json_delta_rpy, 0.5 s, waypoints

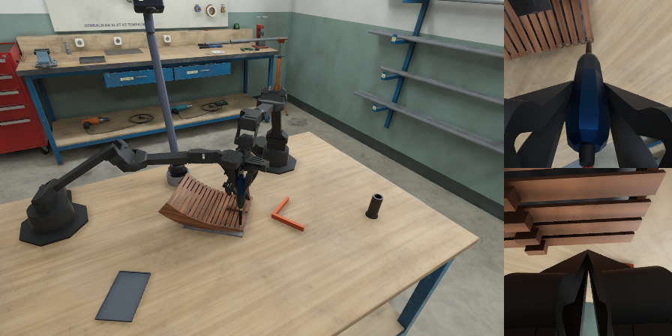R 311 177 62, 37 44 -82, -77 63 0, 0. L 418 87 213, 12 -16 -98, 80 59 0, 27. Camera 1048 -253 751, -72 43 -54, 49 87 4

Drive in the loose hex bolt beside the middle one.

{"right": {"position": {"x": 0.6, "y": 0.5, "z": 0.4}, "rotation": {"roll": 0.1, "pitch": -0.1, "yaw": 0.1}}, "left": {"position": {"x": 0.3, "y": -0.1, "z": 1.0}, "rotation": {"roll": -0.1, "pitch": -0.1, "yaw": 0.0}, "grip": 0.26}}
